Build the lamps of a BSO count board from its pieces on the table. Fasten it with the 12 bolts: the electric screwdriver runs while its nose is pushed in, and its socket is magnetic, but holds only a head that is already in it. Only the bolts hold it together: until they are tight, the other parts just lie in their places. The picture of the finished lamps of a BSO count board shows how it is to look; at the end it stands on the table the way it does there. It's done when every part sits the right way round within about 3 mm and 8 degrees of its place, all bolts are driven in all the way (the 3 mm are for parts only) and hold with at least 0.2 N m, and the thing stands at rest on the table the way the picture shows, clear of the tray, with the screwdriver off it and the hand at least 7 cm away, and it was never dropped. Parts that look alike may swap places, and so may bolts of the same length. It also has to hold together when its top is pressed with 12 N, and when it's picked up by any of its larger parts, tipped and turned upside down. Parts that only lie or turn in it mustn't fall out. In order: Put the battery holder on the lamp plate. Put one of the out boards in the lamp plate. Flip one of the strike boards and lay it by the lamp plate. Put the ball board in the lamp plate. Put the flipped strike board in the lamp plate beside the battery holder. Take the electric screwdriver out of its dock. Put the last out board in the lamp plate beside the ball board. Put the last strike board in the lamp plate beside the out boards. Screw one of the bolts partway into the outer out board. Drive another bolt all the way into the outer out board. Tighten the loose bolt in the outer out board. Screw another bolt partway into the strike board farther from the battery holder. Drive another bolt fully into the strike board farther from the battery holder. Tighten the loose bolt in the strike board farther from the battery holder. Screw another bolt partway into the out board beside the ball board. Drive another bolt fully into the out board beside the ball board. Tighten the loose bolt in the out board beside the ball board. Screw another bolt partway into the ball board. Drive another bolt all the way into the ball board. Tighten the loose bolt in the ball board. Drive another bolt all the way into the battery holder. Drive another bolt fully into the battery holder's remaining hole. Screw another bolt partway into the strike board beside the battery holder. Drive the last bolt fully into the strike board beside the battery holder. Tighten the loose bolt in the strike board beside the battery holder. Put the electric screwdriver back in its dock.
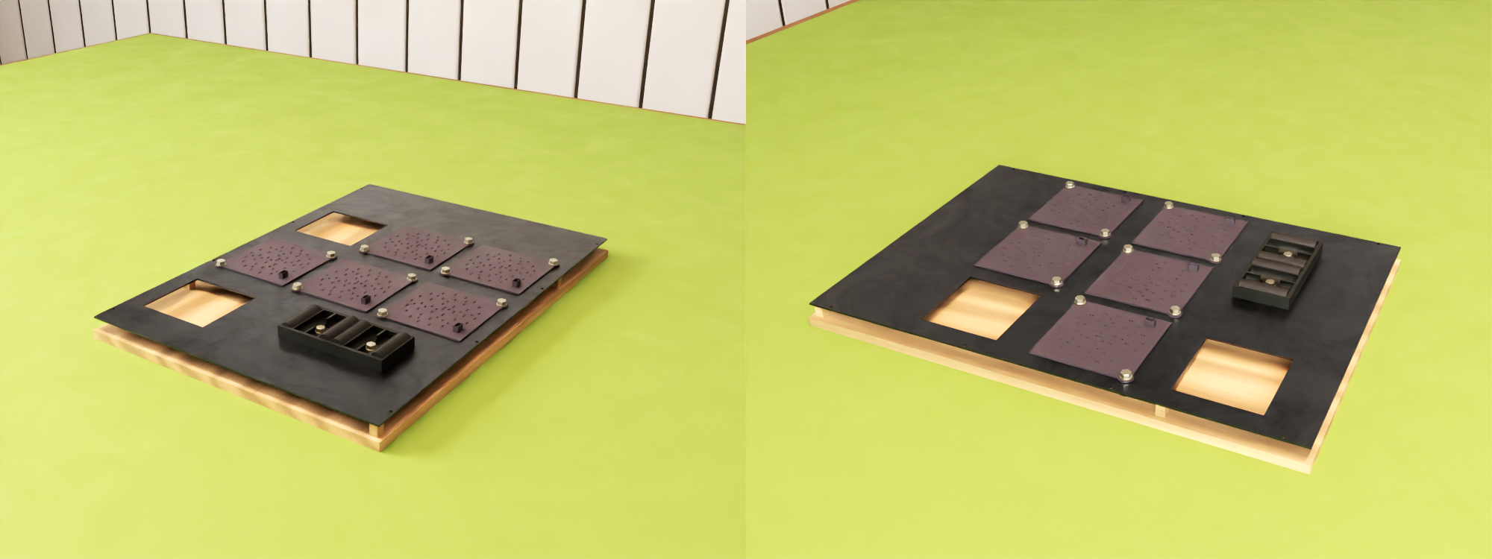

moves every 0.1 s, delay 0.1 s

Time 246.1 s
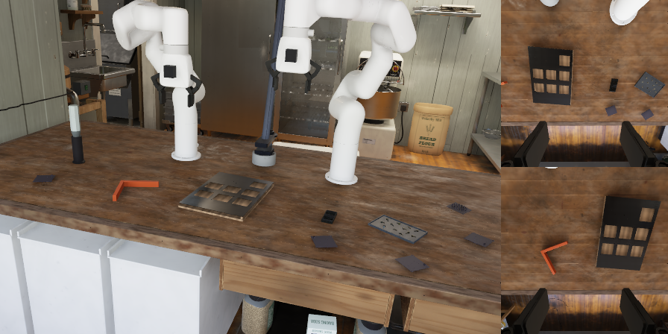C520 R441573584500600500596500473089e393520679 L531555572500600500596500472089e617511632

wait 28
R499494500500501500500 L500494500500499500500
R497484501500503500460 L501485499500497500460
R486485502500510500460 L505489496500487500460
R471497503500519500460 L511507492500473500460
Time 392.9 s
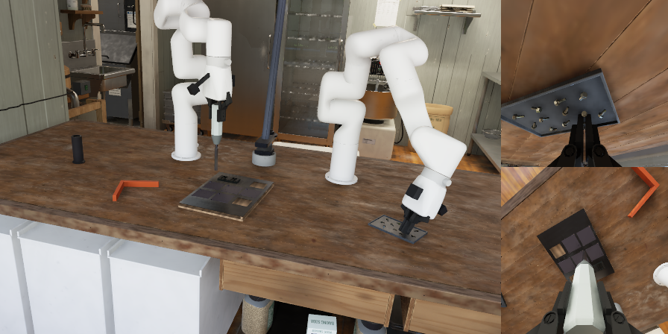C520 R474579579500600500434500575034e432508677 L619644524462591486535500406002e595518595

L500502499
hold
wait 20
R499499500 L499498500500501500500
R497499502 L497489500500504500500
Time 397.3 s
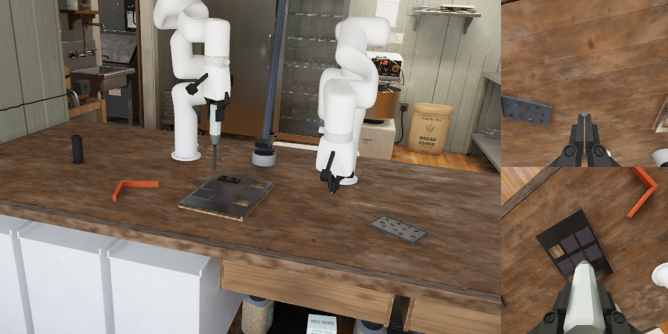C520 R473579579500600500434500575034e431508678 L558615528510598516418499557002e584511612

L460500511492536508500
L456500514493536511500
L453500517494536513500
L454500518495534515500
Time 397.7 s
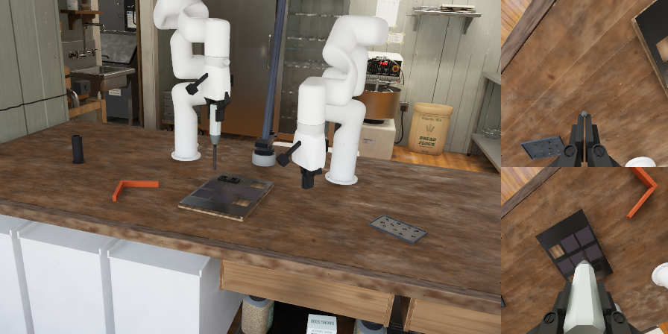C520 R473579579500600500434500575034e431508678 L539615534501600503461498592002e585510618

L451501522497534518500
L452504525499531520500
L452506527501528521500
L453511529503525522500
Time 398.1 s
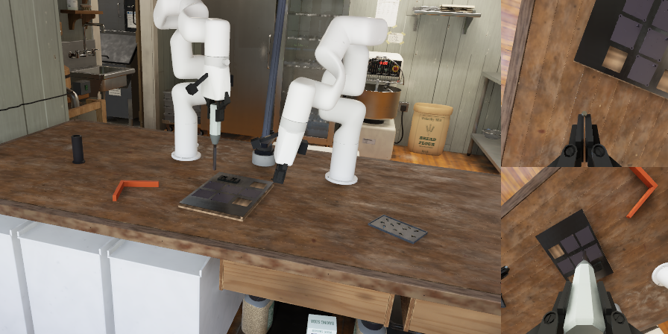C520 R473579579500600500434500575034e431508678 L518616543476597504510498599002e585509620

L455516529505522522500
L457520531507518522500
L460520531509514522500
L462522530510511521500
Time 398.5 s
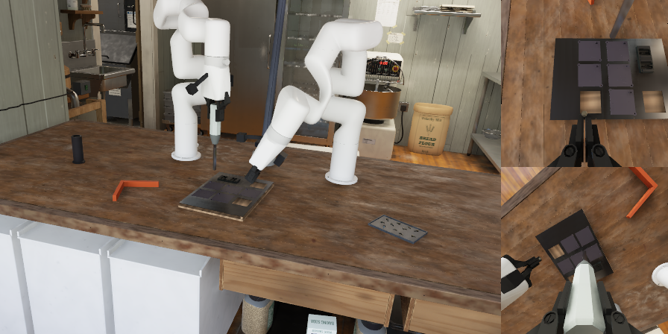C520 R473579579500600500434500575034e431508678 L499623557452584523542499591002e578512612

L463523530510509519500e478515474
L468518527508506516500
L474513521506504512500
L478508516505502507500
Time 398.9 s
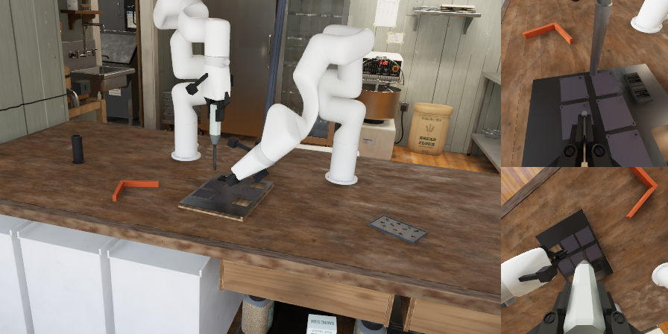C520 R473579579500600500434500575034e431508678 L484631569437566540553500585002e570518603

L483505513503501504500
L488502509
L493501505
hold
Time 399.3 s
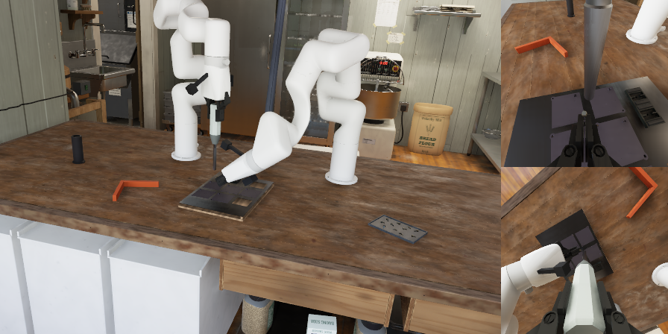C520 R473579579500600500434500575034e431508678 L478633574434562543555500583002e568520601

L499500501
hold
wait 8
R500500499
R501503496
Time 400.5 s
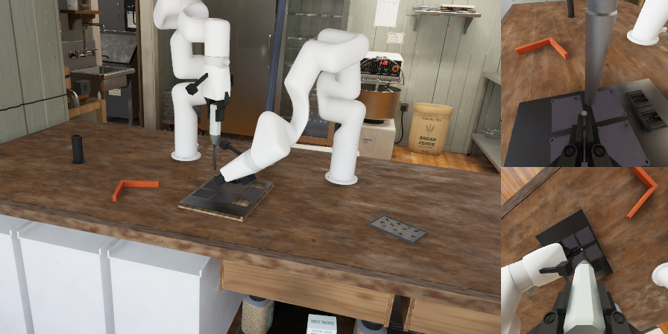C520 R473579579500600500434500575034e431508678 L477633575434561543555500584002e568520601

R502507494
R502507494
R501505497
R500503499 L500499500
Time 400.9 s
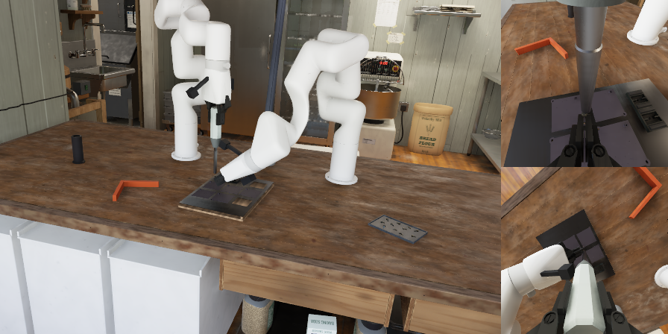C520 R473582577500600500434500575034e433508675 L477633575434561543555500584002e568520601

R500501500
R500500500
hold
R501500500
hold
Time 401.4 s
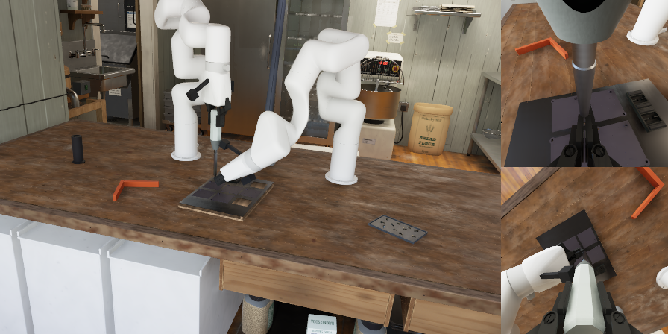C520 R473583577500600500434500575034e433508675 L477633575434562543555500584002e568520601

R501500501
hold
R500499502
R499499501
